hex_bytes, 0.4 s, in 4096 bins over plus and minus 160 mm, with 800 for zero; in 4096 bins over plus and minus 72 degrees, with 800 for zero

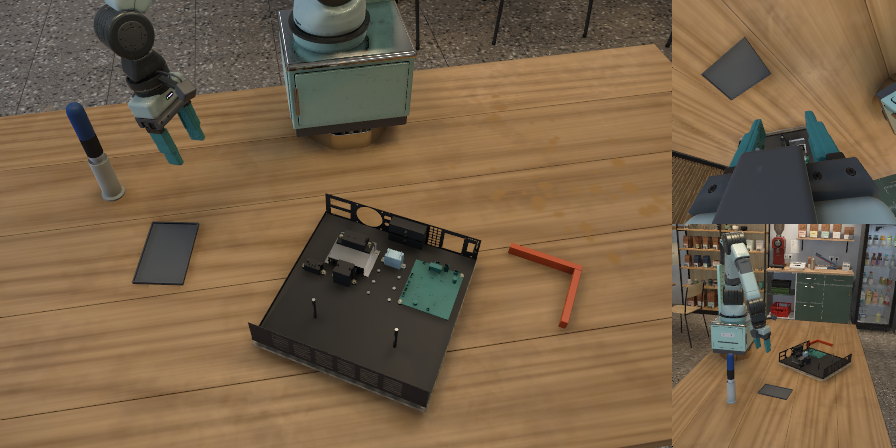R -284 696 774, 22 97 -9, 42 -1 91, 58. Camera 892, -2 76 64, 100 2 0

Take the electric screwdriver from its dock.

BF978D56D8078947FF611
